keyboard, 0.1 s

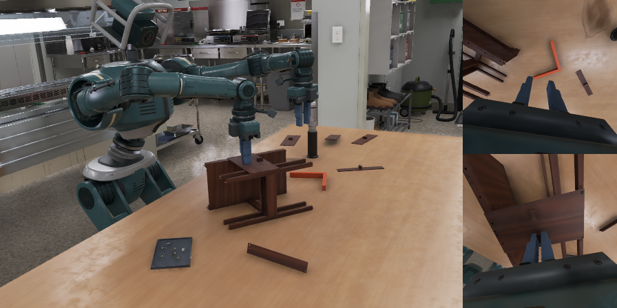R 21 425 1324, 0 100 0, 40 0 -91, 7. L 222 370 1534, 0 100 0, 72 0 69, 30. Base. Camera 595, -2 29 96, 100 5 0

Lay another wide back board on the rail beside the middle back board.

R> z15
